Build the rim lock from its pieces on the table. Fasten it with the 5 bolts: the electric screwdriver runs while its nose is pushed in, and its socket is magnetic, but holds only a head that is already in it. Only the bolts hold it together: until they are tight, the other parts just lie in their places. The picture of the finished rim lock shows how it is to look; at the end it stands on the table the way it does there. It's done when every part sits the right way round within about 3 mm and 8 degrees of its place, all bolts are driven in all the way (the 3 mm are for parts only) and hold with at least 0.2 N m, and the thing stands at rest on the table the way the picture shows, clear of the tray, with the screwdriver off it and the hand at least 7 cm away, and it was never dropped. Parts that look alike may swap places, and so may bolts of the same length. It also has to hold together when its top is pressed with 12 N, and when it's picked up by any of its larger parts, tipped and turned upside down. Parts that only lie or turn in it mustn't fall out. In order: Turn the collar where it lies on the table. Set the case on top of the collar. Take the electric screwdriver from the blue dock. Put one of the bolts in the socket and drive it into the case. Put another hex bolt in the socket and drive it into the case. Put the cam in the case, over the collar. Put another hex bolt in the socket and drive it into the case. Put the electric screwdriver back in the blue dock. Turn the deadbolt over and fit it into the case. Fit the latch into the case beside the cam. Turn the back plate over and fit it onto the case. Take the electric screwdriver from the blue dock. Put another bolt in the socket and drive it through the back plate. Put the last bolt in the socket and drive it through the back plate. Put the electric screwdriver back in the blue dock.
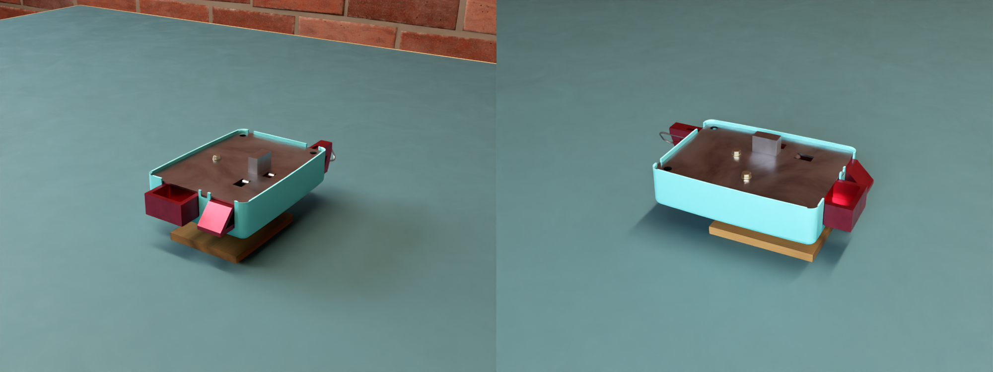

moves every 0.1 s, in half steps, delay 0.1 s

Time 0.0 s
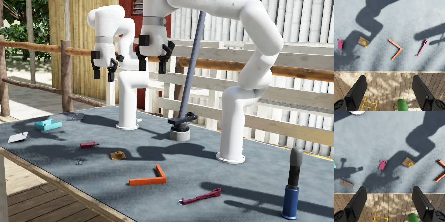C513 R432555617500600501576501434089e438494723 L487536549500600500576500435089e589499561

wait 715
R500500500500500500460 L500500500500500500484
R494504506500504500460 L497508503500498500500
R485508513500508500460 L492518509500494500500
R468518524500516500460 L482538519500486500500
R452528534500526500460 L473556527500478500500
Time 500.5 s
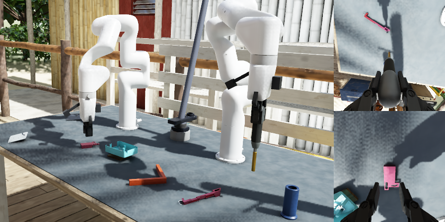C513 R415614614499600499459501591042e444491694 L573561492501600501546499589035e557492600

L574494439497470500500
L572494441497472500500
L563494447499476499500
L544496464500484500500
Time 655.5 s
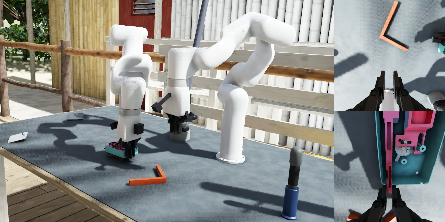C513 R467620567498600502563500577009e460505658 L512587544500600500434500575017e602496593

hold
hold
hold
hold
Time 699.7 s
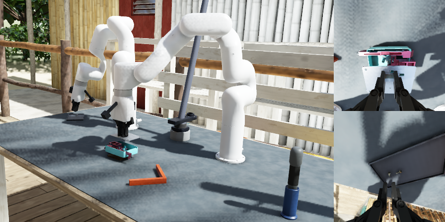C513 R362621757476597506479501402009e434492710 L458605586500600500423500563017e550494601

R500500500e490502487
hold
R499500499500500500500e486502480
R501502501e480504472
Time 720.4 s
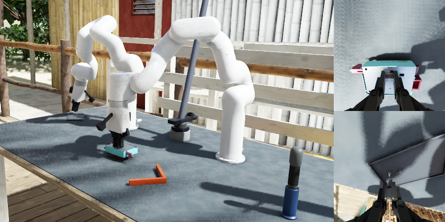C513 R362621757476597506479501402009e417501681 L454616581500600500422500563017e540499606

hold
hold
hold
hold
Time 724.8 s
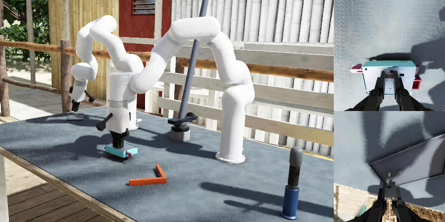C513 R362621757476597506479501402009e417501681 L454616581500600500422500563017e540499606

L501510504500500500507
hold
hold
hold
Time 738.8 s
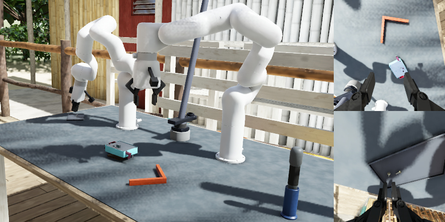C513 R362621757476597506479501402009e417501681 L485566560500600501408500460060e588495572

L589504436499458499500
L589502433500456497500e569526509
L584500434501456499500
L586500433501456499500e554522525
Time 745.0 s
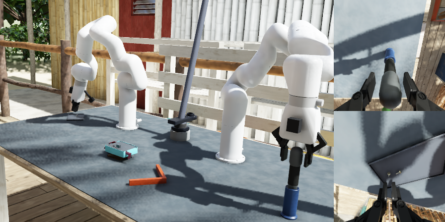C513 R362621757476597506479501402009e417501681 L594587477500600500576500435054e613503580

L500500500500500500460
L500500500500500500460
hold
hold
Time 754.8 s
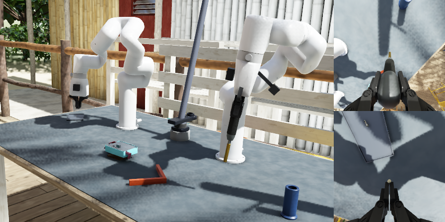C513 R378608715495600495600505498002e457505658 L555560508487599507465502406035e627514586

R526500439497436497500e555506509 L427498554494560514500e517528463
R525500440494438497500 L420496553494562514500
R528500438494438497500 L420500553493562513500e502520449
R525500438494438497500 L423502553493560513500
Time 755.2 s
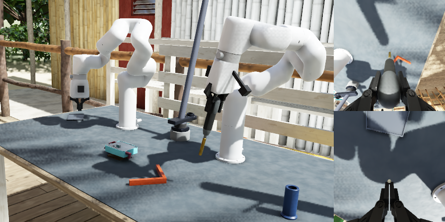C513 R385608700501600491587504549002e472507660 L536560521481598510422492438035e631520575

R524500436493436499500 L423502553492562514500e495520445
R524500436490438499500 L424500552490560516500
R524498439490440501500e533496532 L427500552490558516500e485516446
R525498440489438500500 L424502557487562516500
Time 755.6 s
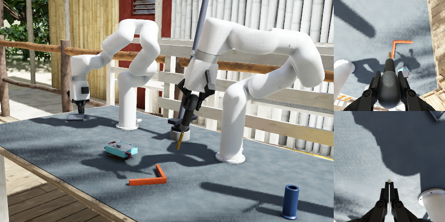C513 R389608688506599488560506580002e479507664 L522561530478597513405481474035e629523567

R524500442489440500500 L428502553487558516500e477514444
R521498439487440502500 L430500554489558517500
R515498456492458500500 L452500537493540513500
L480498514
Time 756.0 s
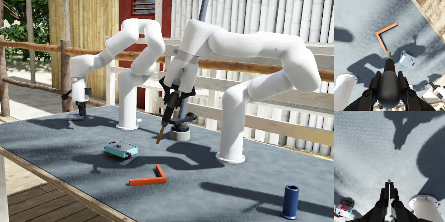C513 R395608675512598484517513598002e484506671 L506562542473595516407470520035e624526554

L499498499500500503500
L501498499
hold
hold
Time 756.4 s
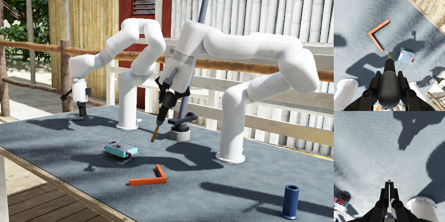C513 R396607673514598484510515598002e484506672 L503562544472594516409468527035e623526553

R504500490499490501500 L489498506497510503500e493504487
R512500465492466503500e504490524 L461496526492532509500
R521502445487446504500 L438498546487550516500
R525502440486442503500 L430500554485558519500e450504451
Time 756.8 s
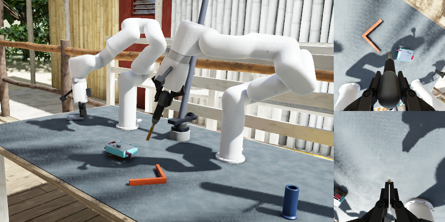C513 R397608668515597482493519598002e485505675 L497561548470594517417466543035e620527549

R528500440484440502500 L427502554485558519500
R528498440483438503500 L425500556483558520500e437504452
R526498439482438504500 L425500556482558521500
R525502440480442503500e478480531 L428498556482556521500e433502462
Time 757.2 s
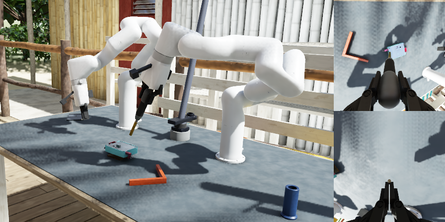C513 R404607653522595479445530578002e484501683 L479562560465591520453464581035e604527537

R525502438479440504500 L424498560480558523500
R525500438477442506500 L424498557480556523500e423502472
R526500436477442506500 L425498556480556523500
R522502440477444506500 L434500550482552521500
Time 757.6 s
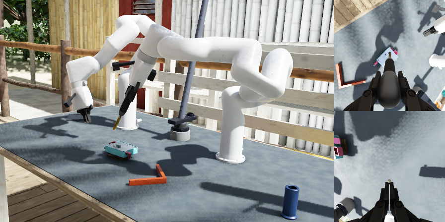C513 R409608641528593476419536546002e479498687 L464562572461589523493472596035e591527531

R522502440477442506500e452480515 L440500544485546519500e433506485
R524502442476442507500 L458500531490532513500
R525500440475442509500 L475498520494518509500
R526500439475444509500 L489498509497508506500
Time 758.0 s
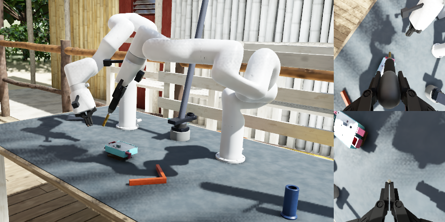C513 R414608628535590474407536499002e469494690 L453562580458587526524483596035e578527529

R525500438472444509500e445488508 L497498503499502501500
R525500438472446509500
R524498436472446509500
R525498438470446510500
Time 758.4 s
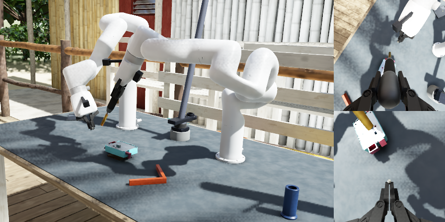C513 R420608614541587472415525454002e457491691 L452562581458587526526484595035e576527529

R522498443470448510500
R522498443472450509500
R517500452476456507500
R512502465483470506500
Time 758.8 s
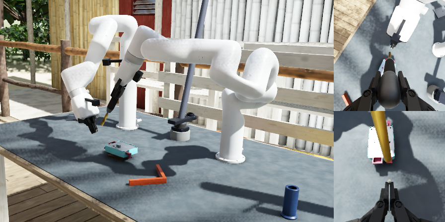C513 R424608602546584471439506421002e442491690 L452562581458587526526484595035e576527529

R510500479492482503500e474506495
R506500491496492501500
R499500499
hold
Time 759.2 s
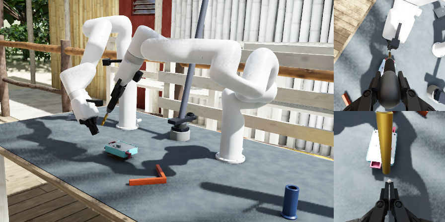C513 R426608598548583471449500414002e435493690 L452562581458587526526484595035e576527529

hold
hold
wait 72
L497504500
L493512501
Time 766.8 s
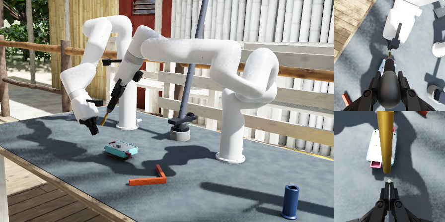C513 R426608598548583471449500414002e435492690 L452562581458587526526484595035e576527529

L489522503
L486528506
L489526506e487506496
L492516506
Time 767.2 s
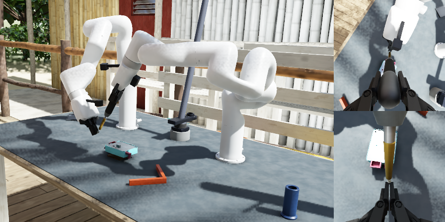C513 R426608598548583471449500414002e435492690 L449568582458587526526484595035e574527529

R500498500 L496508504
L499502501
hold
hold
hold
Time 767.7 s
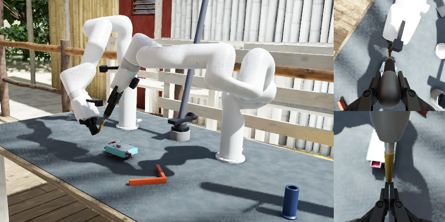C513 R426608598548583471449500414002e435492690 L448569582458587526526484595035e572527528

hold
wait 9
L500500500499504501500
L500498500493512504500
L499498501489524509500
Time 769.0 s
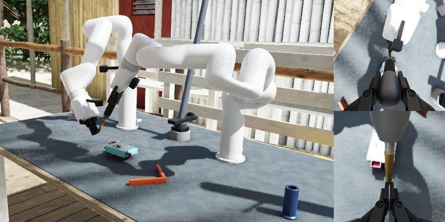C513 R426608598548583471449500414002e435492690 L448569582458587526528485595035e573528528

L497498500483536511500
L499500499480542514500e494522489
L500500500479542516500
L499500501482536513500
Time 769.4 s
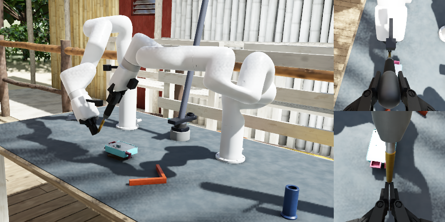C513 R426608598548583471449500414002e435492690 L448569582457586526554501584035e572530527

hold
L499500501499504501500
hold
L500500500
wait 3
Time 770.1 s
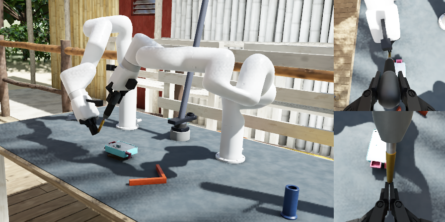C513 R426608598548583471449500414002e435492690 L448569582457586526563509577035e571532526

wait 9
L499498501497508503500
L500496503492518506500
L501496501485530510500e496516493
L501496501480540514500
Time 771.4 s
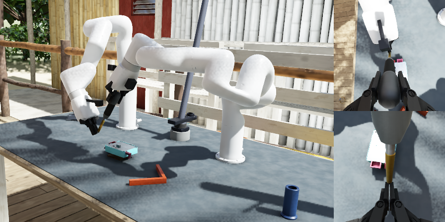C513 R426608598548583471449500414002e435492690 L448568583457586525572516567035e571533525

L501498499480544514500
L500498500480542514500
L500498500487526510500
hold
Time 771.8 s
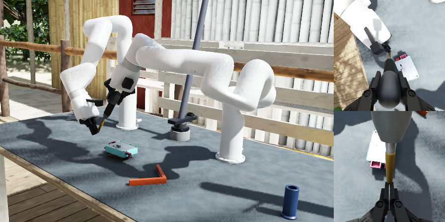C513 R426608598548583471449500414002e435492690 L448568583456586526585531542035e571536524

L500498500500502500500
hold
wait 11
L500500500
L500502500
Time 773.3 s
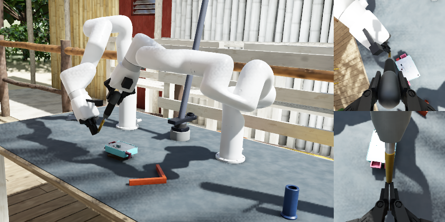C513 R426608598548583471449500414002e435492690 L448568583456586526586531541035e570537524

L500504500
hold
hold
hold
hold
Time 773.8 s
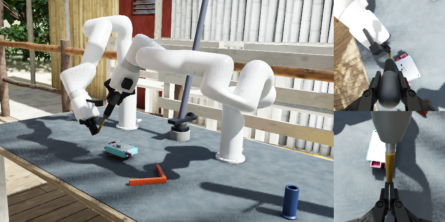C513 R426608598548583471449500414002e435492690 L448569583456586526586531541035e570537524

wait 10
L500500500496506501500e496508499
L500502500492514506500
L500502500486526509500
L499502499482536510500
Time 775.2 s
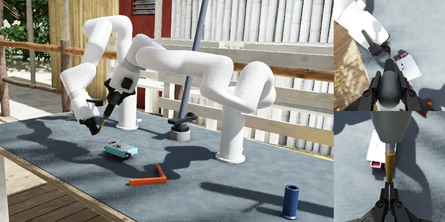C513 R426608598547583471448500414002e435492690 L448569583455586526588536533035e570539523

L500502500479542513500
L500502500477544514500e491518494
L499500501483532511500
L497500500493514504500
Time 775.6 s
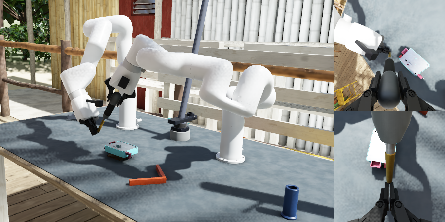C513 R426608598547583471449500414002e435492690 L448569583455585527589546502035e570542522

hold
hold
hold
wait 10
L500500500501494499500
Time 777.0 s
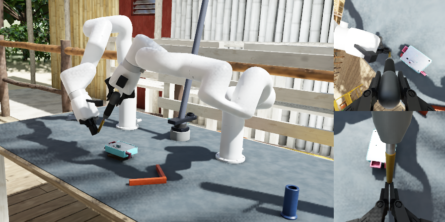C513 R426608598548583471449500414002e435492690 L448569583456585527588547495035e569542522

L501500499507484496500
L501498499513474493500
L500498500517464489500
L499498501520458486500e499484507
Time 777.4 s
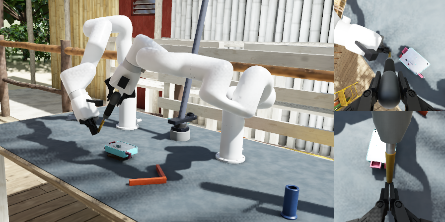C513 R426608598548583471449500414002e435492690 L448569583455585527589544507035e570541522

L497500500520456486500
L499500499517466489500
L500500500507484496500
hold
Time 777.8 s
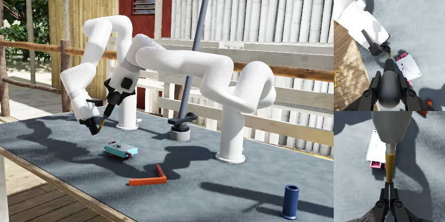C513 R426608598548583471449500414002e435492690 L448569583456586526586532539035e570537524

hold
hold
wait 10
L500500500501496499500
L500500500506486494500
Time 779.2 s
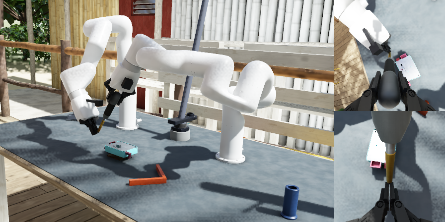C513 R426608598548583471449500414002e435492690 L448569583456586527586531541035e571537524

L500500500511476491500
L500500500517464489500e501488504
L500500500520458486500
L500500500520458486500
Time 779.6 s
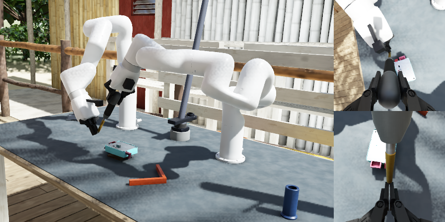C513 R426608598548583471449500414002e435492690 L448569583456586526579522558035e571536524

L500500497517464489500
hold
L500498500500496497500
hold
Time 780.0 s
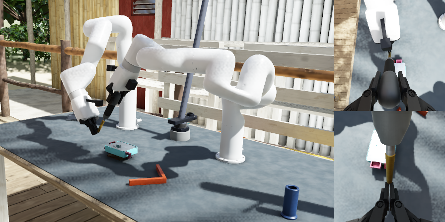C513 R426608598548583471449500414002e435492690 L448569582456586526563509577035e572533526

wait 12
L500500500
hold
hold
R500500500500500500514
R500500500500500500506
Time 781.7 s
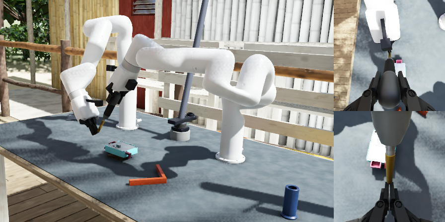C513 R426608598548583471449500414002e435492690 L448569583457586526563509577035e572532526

hold
hold
hold
hold
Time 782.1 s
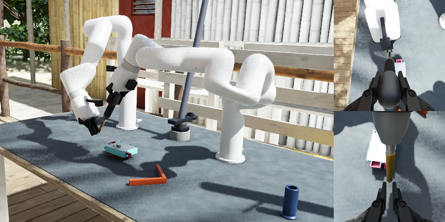C513 R426608598548583471448500414012e435492690 L448570583457587525563509577035e571532526

hold
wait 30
R496498501 L503494500
R487492507 L508482497e506506497
R490492510499502496540 L511474494501496499500
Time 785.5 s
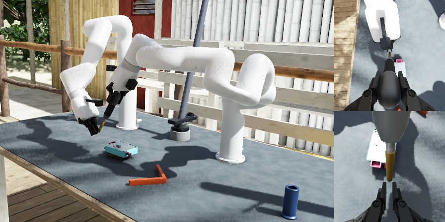C513 R425608598548583471449500414012e435492690 L448569583457587525563509577035e571532526

R506500506491504489540 L513478496503486494500
R528516503484506479540 L513488501504476487500
R548528497479510470540 L511498503504466479500
R561536495476514465540e421522503 L510502504505458474500
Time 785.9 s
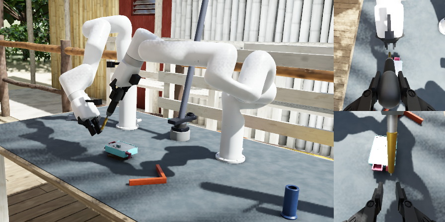C513 R430610599557572461444499417036e430493691 L452566582462590521550501587035e572527529

R562534494477512466540 L511504511505454474500
R549528495480510472540 L511506511504450473500e479456533
R535520495486508480536 L511506511504448473500
R520512497491506489500 L513506510503448475500
